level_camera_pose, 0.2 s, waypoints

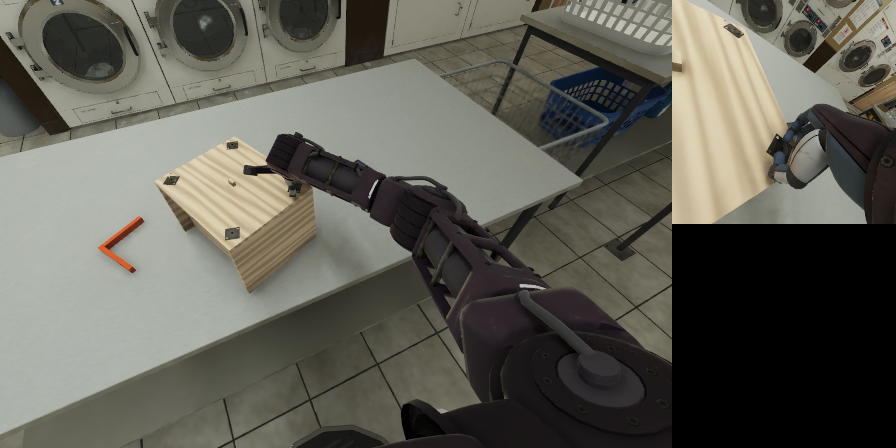R -97 537 536, -4 100 0, 6 0 100, 9, tips 15 24 91, 15 53 91, 6 37 57, -8 35 51, -18 34 46. Base. Head -26 51. Camera 731, 0 78 62, 100 0 0
R476634384496600500506500600009t500500500i500500500m500500500r500500500l500500500 B500500500 E500500

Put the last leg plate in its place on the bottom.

R476635384496600500506500600012t500498500i500503500r500500501 E501500
